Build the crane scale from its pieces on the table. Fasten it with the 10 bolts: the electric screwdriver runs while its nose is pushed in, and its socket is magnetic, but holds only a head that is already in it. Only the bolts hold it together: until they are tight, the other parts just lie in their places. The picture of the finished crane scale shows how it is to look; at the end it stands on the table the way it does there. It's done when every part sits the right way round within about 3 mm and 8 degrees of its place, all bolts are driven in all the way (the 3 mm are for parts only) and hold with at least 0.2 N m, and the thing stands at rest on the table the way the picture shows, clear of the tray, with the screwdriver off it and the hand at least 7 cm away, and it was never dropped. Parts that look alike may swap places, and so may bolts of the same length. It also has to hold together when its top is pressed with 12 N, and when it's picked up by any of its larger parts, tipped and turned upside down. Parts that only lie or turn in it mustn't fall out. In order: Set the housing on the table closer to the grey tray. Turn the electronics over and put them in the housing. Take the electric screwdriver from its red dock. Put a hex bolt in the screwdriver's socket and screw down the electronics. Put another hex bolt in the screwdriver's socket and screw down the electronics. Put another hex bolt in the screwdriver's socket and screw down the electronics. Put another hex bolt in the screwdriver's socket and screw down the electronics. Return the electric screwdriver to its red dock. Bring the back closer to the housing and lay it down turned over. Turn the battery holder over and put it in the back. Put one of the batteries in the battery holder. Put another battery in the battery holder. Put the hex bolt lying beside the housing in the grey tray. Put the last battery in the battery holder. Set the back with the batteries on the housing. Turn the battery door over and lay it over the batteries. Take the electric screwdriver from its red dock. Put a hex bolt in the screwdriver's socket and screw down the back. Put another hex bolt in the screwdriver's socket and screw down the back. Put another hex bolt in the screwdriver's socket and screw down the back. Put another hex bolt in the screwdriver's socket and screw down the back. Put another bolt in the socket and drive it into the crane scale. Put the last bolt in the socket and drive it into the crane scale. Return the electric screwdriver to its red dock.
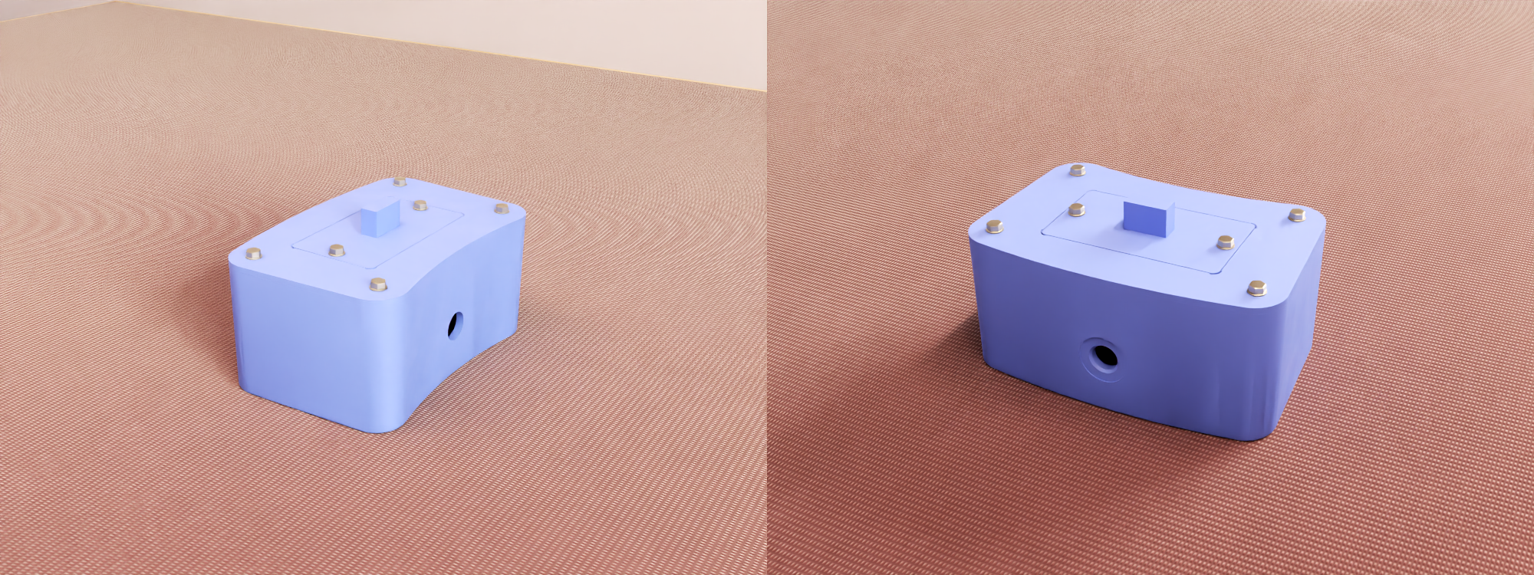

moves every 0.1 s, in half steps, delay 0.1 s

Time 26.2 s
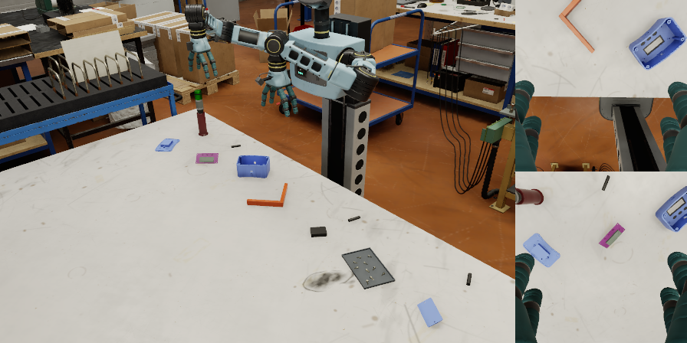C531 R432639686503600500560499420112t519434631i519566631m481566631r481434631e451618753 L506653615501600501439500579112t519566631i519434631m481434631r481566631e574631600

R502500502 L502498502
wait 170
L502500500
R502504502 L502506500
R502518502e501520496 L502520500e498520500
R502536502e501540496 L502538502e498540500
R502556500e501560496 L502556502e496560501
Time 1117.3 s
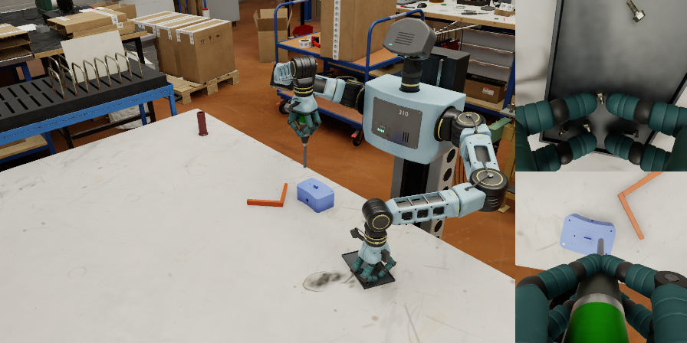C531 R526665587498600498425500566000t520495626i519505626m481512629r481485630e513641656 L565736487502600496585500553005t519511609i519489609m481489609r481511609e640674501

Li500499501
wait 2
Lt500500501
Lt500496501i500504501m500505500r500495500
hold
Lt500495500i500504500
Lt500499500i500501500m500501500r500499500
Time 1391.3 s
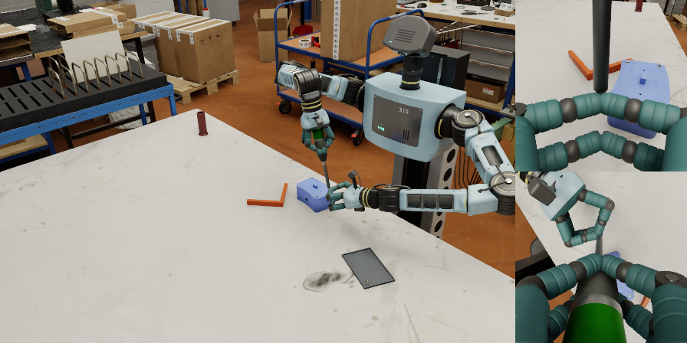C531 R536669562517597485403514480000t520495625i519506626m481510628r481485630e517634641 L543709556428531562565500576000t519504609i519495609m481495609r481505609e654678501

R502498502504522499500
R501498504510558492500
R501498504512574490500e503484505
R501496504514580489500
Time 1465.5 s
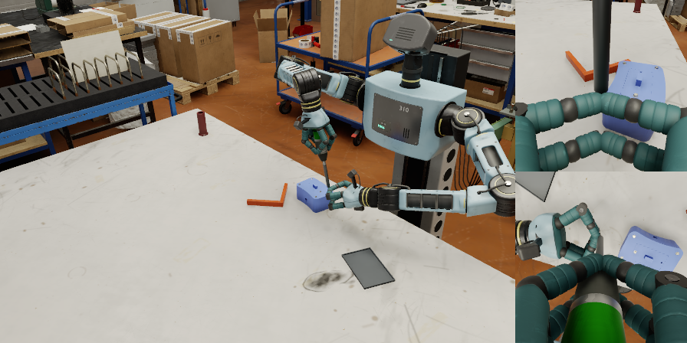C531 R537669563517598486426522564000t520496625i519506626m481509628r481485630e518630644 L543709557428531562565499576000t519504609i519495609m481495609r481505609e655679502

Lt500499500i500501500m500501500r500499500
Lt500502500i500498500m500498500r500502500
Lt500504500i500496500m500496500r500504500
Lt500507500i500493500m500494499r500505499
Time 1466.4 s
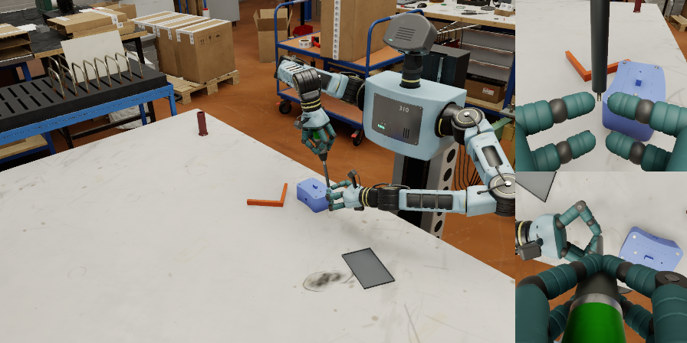C531 R537669563517598486426522564000t520496625i519506626m481509628r481485630e517630644 L543709557428531562565499576008t519512609i519488610m481488609r481512609e655679502

R499494506 L498498508498504500500
R498486512502500500500 L494494521498512500500
R494490529504500503500 L488490539500520500500t500510500i500490500m500490500r500511500
R492504553507500507500 L484486552500528500500t500520506i500480506m500480506r500521507
R487522579510500512500 L480486561500530500500t500521508i500478508m500479508r500522508
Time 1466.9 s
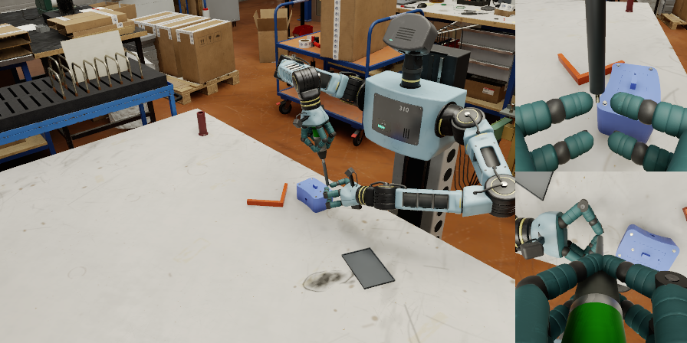C531 R537668564517598487426521564000t520496625i519506626m481509628r481485630e517630645 L542708560432532566569499572012t519514609i519486610m481486610r481513609e652680502

R483534599513500517500 L479488567500526500500r500515507
R481540610517500518500 L478494569500520500500
R480540612517500518500 L478500571i500497501
R483542599515500515500e495512568 L479506567
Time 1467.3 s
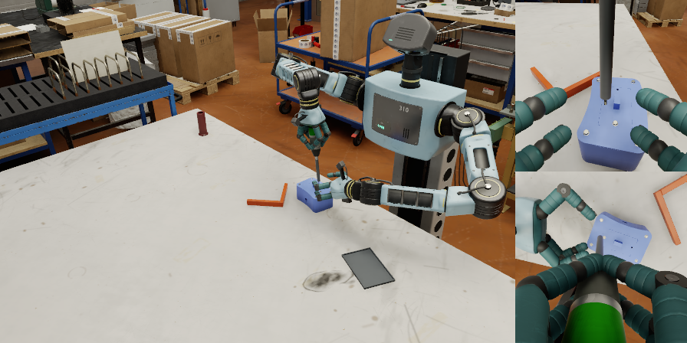C531 R533674580508600494425510565000t520496625i519506626m481509628r481485630e515631656 L538707571443531576580499560053t519535617i519465617m481466617r481534617e642682503

R486544573512500512500 L482506564
R491540545 L486506550
R495526524 L492502531
hold
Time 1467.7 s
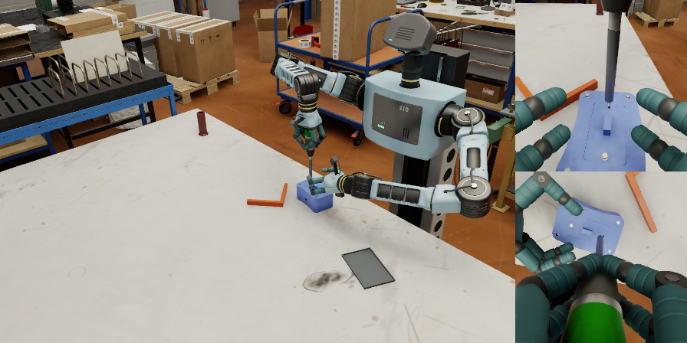C531 R531681592501600499425502566000t520496625i519506626m481509628r481485630e515633665 L535708581444532577581499559053t519535617i519465617m481465617r481535618e635683505

hold
hold
hold
hold
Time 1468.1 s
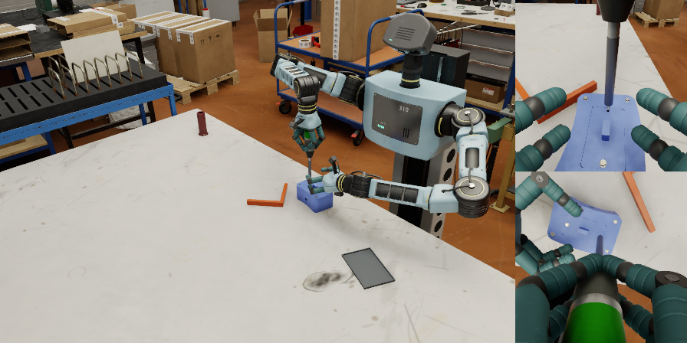C531 R531682593501600500425501566000t520496625i519506626m481509628r481485630e514634666 L535708582444531577580499559053t519535617i519465617m481465617r481535618e633683506

hold
hold
hold
hold
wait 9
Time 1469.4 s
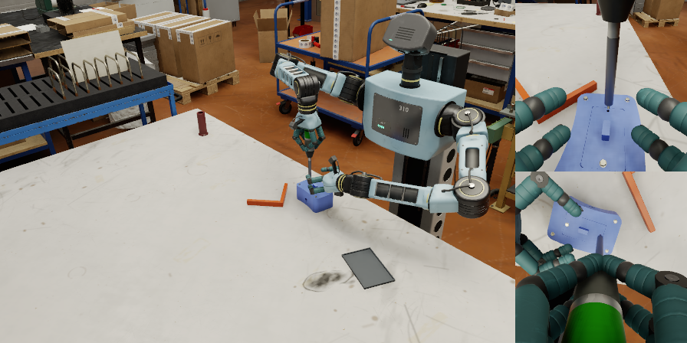C531 R531682593501600500425501566000t520496625i519506626m481509628r481485630e514634666 L535708582444531577580499559053t519535617i519465617m481465617r481535618e633683506

hold
hold
hold
hold
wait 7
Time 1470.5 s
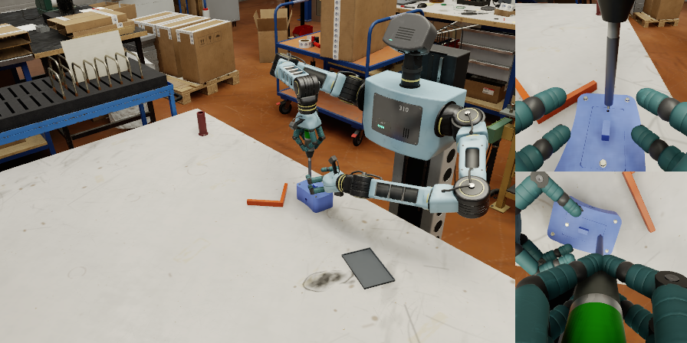C531 R531682593501600500425501566000t520496625i519506626m481509628r481485630e514634666 L535708582444531577580499559053t519535617i519465617m481465617r481535618e633683506

hold
hold
hold
hold
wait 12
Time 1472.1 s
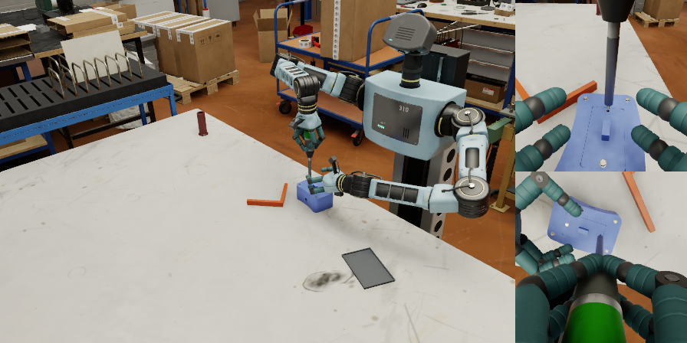C531 R531682593501600500425501566000t520496625i519506626m481509628r481485630e514634666 L535708582444531577580499559053t519535617i519465617m481465617r481535618e633683506

hold
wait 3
R502500500
R502504500
R502506500
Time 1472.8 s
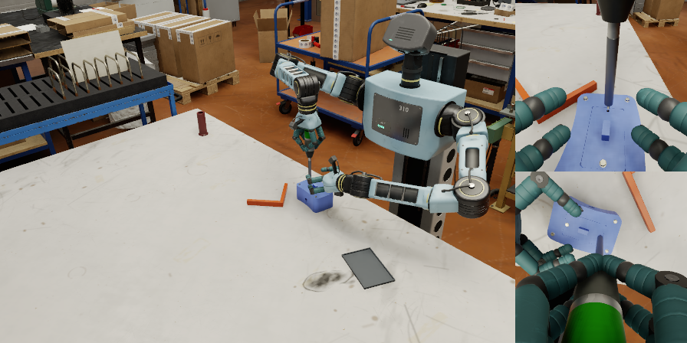C531 R531682593501600500425501566000t520496625i519506626m481509628r481485630e514634666 L535708582444531577580499559053t519535617i519465617m481465617r481535618e633683506

R504506501
R504504501
R504504501
R502504500
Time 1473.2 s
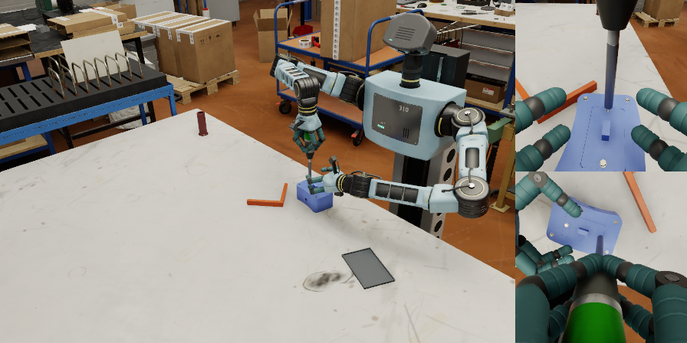C531 R531683593501600500425501566000t520496625i519506626m481509628r481485630e514635666 L535708582444531577580499559053t519535617i519465617m481465617r481535618e633683506

R502506502
R502506502
R504506501
R502496500
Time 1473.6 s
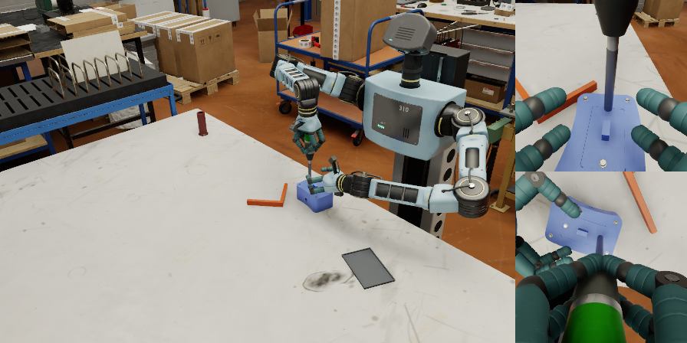C531 R531684593501600500425501566000t520496625i519506626m481509628r481485630e514635666 L535708582444531577580499559053t519535617i519465617m481465617r481535618e633683506

hold
hold
hold
hold
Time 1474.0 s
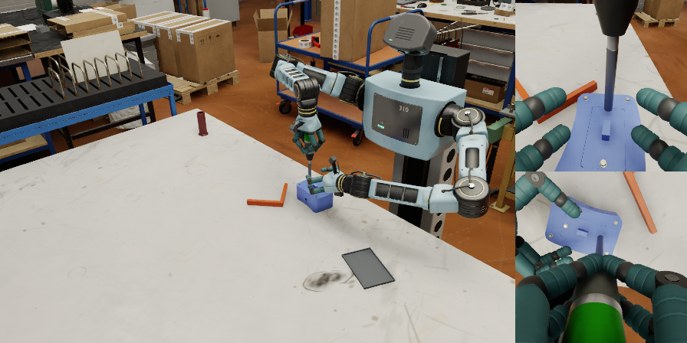C531 R531684593501600500425501566000t520496625i519506626m481509628r481485630e514635666 L535708582444531577580499559053t519535617i519465617m481465617r481535618e633683506

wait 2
R502500500
R502504500
R504510501
R504516501
R502518502
R502518502
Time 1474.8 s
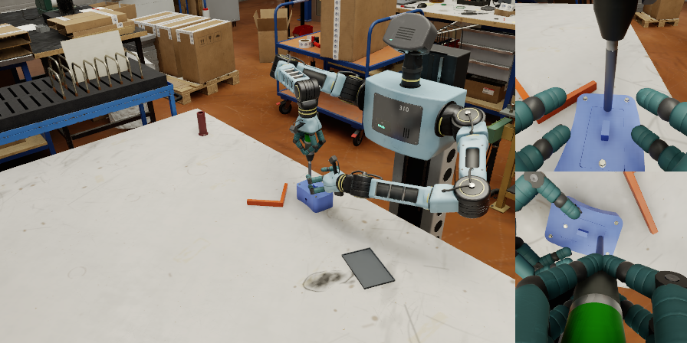C531 R531685592501600500425501566000t520496625i519506626m481509628r481485630e514636666 L535708582444531577580499559053t519535617i519465617m481465617r481535618e633683506

R502520502
R502522500
R500524500
hold
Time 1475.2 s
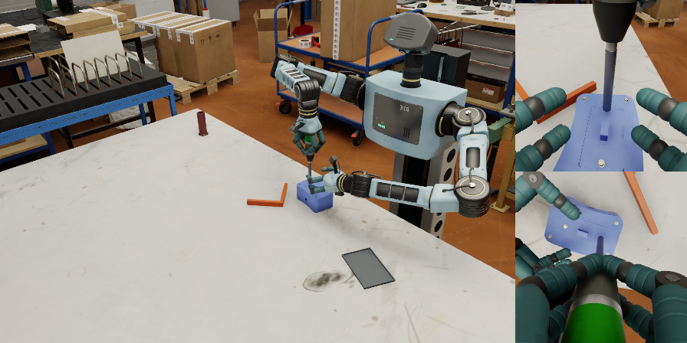C531 R531686593500600499425501566000t520496625i519506626m481509628r481485630e514636666 L535708582444531577581499559053t519535617i519465617m481465617r481535618e633683506

R500524502
R500526502
hold
hold
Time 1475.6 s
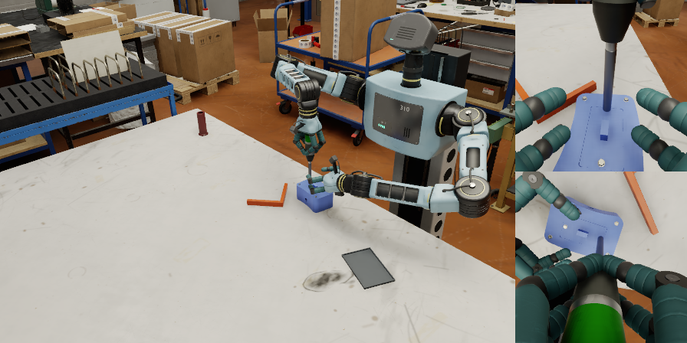C531 R531686592500600500425501566000t520496625i519506626m481509628r481485629e514636666 L535708582444531577581499559053t519535617i519465617m481465617r481535618e633683506

hold
hold
hold
hold
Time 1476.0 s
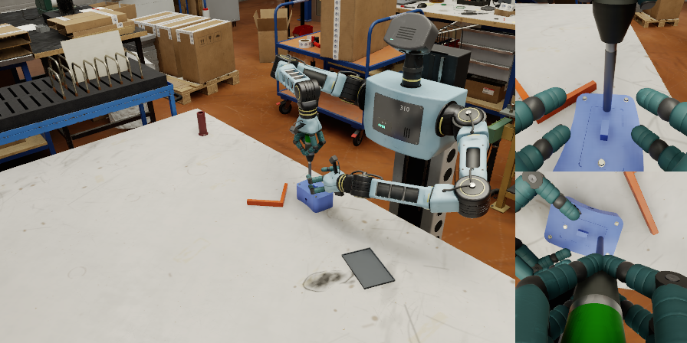C531 R531686592501600500425501566000t520496625i519506626m481509628r481485629e514636666 L535708582444531577581499559053t519535617i519465617m481465617r481535618e633683506

hold
R500526502
hold
hold
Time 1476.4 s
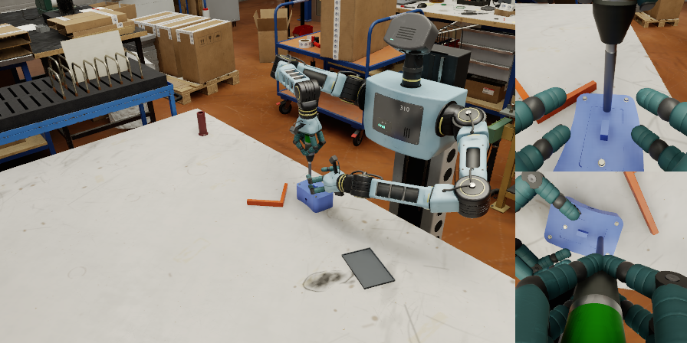C531 R531686592501600500425501566000t520496625i519506626m481509628r481485629e514636666 L535708582444531577580499559053t519535617i519465617m481465617r481535618e633683506

hold
hold
hold
R502526502
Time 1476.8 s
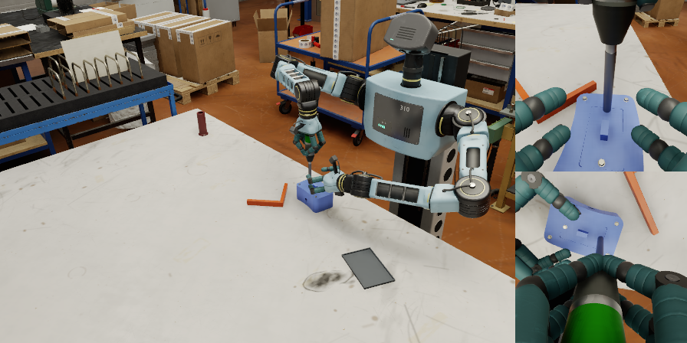C531 R531686592501600500425501566000t520496625i519506626m481509628r481485629e514636666 L535708582444531577580499559053t519535617i519465617m481465617r481535618e633683506

hold
hold
hold
R500526502
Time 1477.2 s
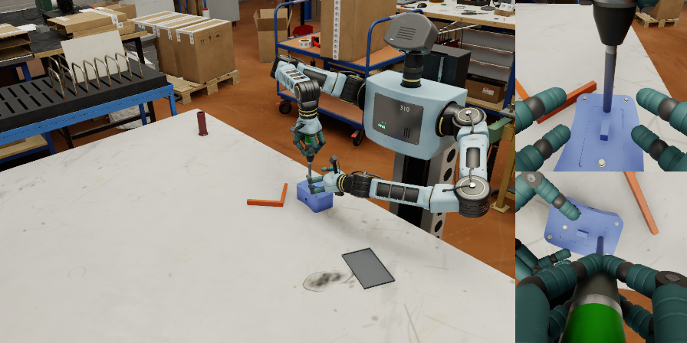C531 R531686592500600500425501566000t520496625i519506626m481509627r481485629e514636666 L535708582444531577580499559053t519535617i519465617m481465617r481535618e633683506

hold
hold
hold
R500526502
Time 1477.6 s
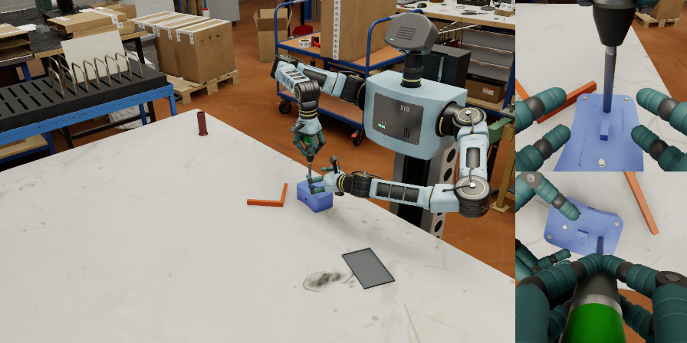C531 R531686592501600500425501566000t520496625i519506626m481509627r481485629e514636666 L535708582444531577580499559053t519535617i519465617m481465617r481535618e633683506

hold
hold
R502526502
hold
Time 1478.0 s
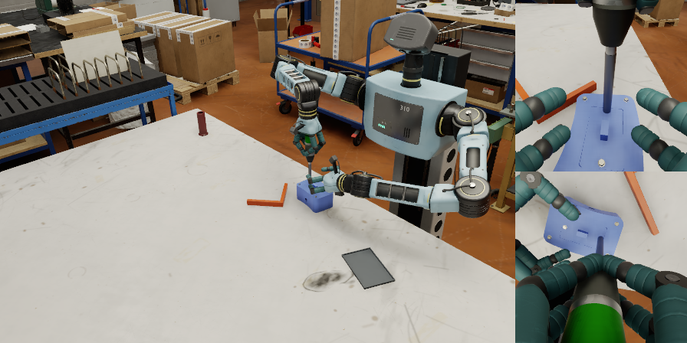C531 R531687592501600500425501566000t520496625i519506626m481509627r481485629e514636666 L535708582444531577580499559053t519535617i519465617m481465617r481535618e633683506

hold
R500526502
hold
hold
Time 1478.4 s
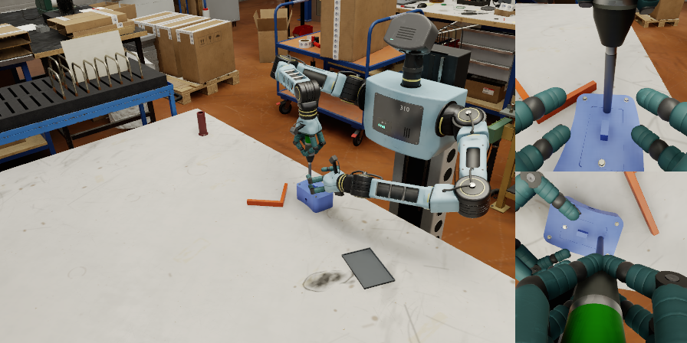C531 R531687592500600500425501566000t520496625i519506626m481509627r481485629e514636666 L535708582444531577580499559053t519535617i519465617m481465617r481535618e633683506

hold
hold
hold
hold
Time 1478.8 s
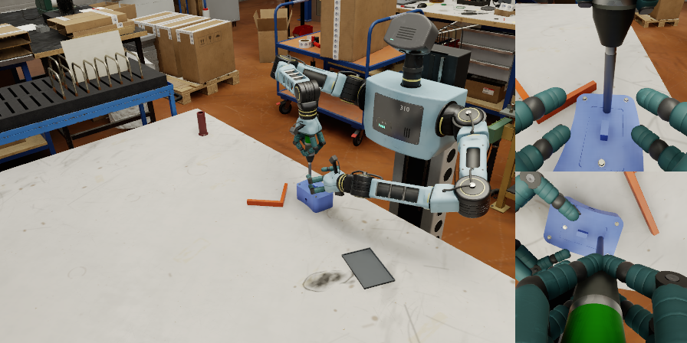C531 R531687592501600500425501566000t520496625i519506626m481509627r481485629e514636666 L535708582444531577580499559053t519535617i519465617m481465617r481535618e633683506

hold
hold
hold
hold
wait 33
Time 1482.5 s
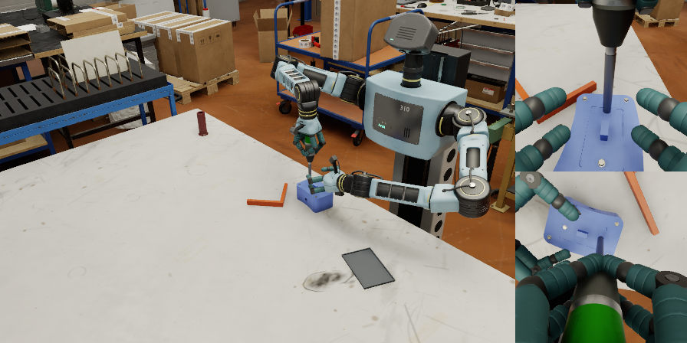C531 R531687592501600500425501566000t520496625i519506626m481509627r481485629e514636666 L535708582444531577580499559053t519535617i519465617m481465617r481535618e633683506

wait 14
L500500498
R502516502 L511502484493500495500
R502506502 L525502464482500486500
R502500502 L545500437470496476500
R502494502 L560496414458490465500
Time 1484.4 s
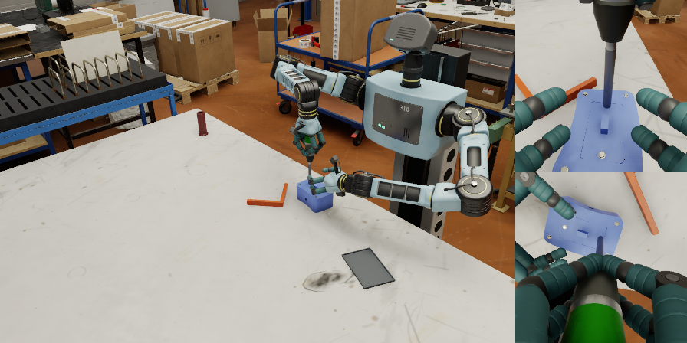C531 R531687592501600500425501566000t520496625i519506626m481509627r481485629e514636666 L536708580445535576580499559053t519535617i519465617m481465617r481535618e635680505

R502494502 L572492402450480454500
R502496502 L579490399443472446500
L581490400442466444500e535370497
R502500502 L579490397442462442500
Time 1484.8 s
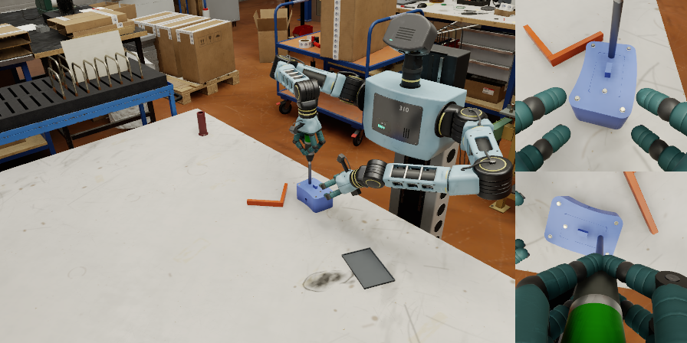C531 R531685592501600500425501566000t520496625i519506626m481509627r481485629e514636666 L547708566450563559575497566053t519535617i519465617m481465617r481535618e642661499

R505498497506500503500 L574480394455452440500
R509496487511500506500 L570470391473442442500
R517496473522500512500 L570464389486432444500
R526498458533500517500 L573460388494428446500e539462508
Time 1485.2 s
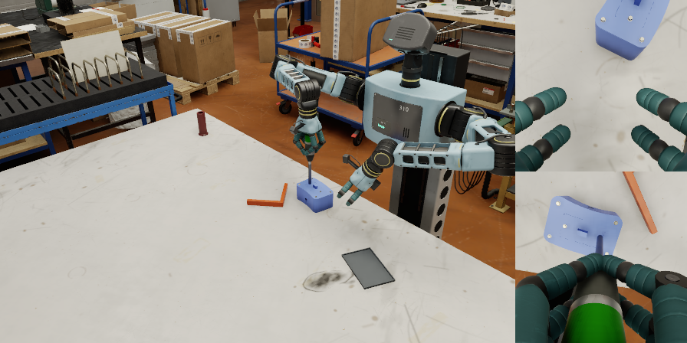C531 R531685592501600501425500566000t520496625i519506626m481509627r481485630e514635664 L557707551462587532559496580053t519535617i519465617m481465617r481535618e648646500

R530502449539500522500 L574460392494424448500
R533504447542500524500 L571458396491422451500
R532510449540500524500e553472366 L568456399486422455500
R527514454539500522500e562472378 L566456399484422458500
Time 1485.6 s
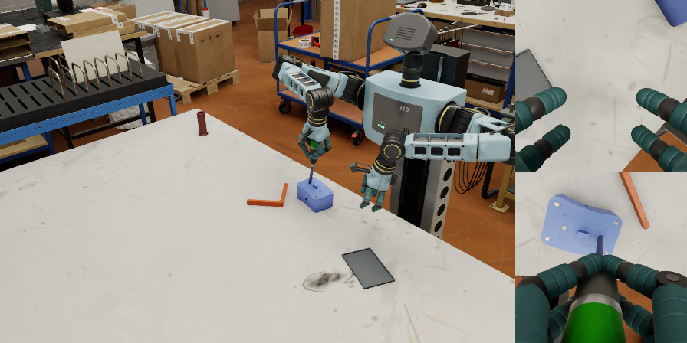C531 R534686585490597522426478563000t520496625i519506626m481509627r481485630e517630645 L570700530481597515515488598053t519535617i519465617m481465617r481535618e655641501

R521512463533500519500 L558462411484432464500
R516506472524500515500e551482424 L547468428485444471500
R512490482e541476457 L530480453490464480500
R504472491500500502500e533462488 L515488476
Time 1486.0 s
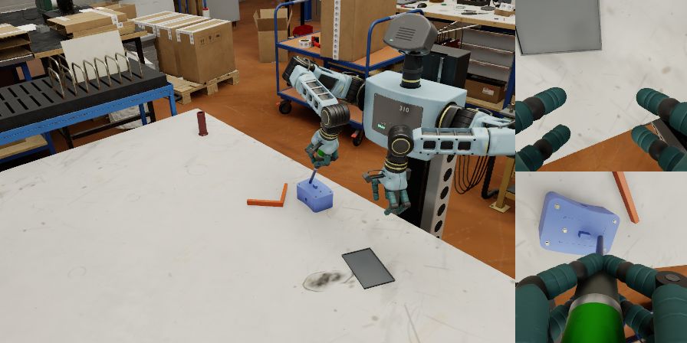C531 R538687578480589541429458557000t520496625i519506626m481509627r481485630e526627628 L580694515497600504475496597053t519535617i519465617m481465617r481535618e658638502

R486448509482500490500e507452546
R467430532461500480500
R450422549448500474500
R442422558443500471500
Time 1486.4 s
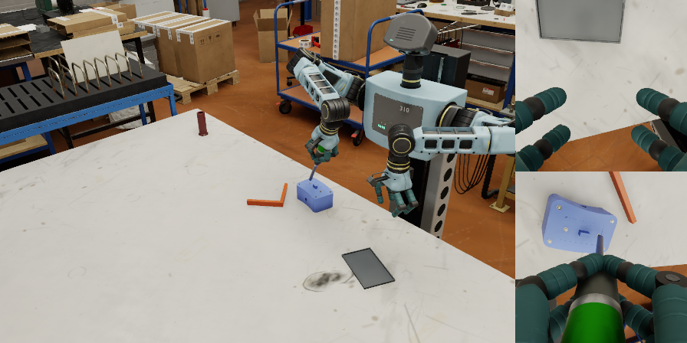C531 R538683577481590539429460558000t520496625i519506626m481509627r481485630e528620632 L582693511502600501467499594053t519535617i519465617m481465617r481535618e658637502

R445434552448500472500
R455446542459500478500
R472466527474500485500
R487480514
